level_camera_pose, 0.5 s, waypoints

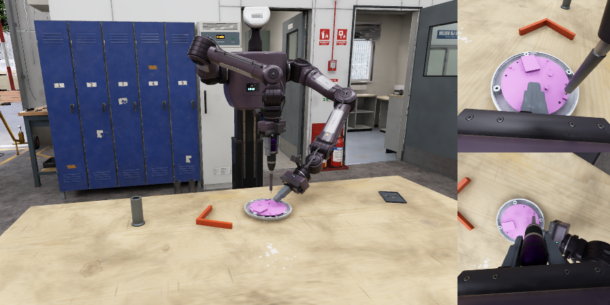R 161 289 1180, 0 100 0, 75 0 66, 34. L 179 465 1136, -75 55 -37, -45 0 90, 0. Base. Camera 1273, 0 24 97, 100 2 0
R540572545500600500575500566034 L545616534425555463455500590000 B500500500

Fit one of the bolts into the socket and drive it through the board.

R540575546500600500575500566000 L543618533426557464456500590000
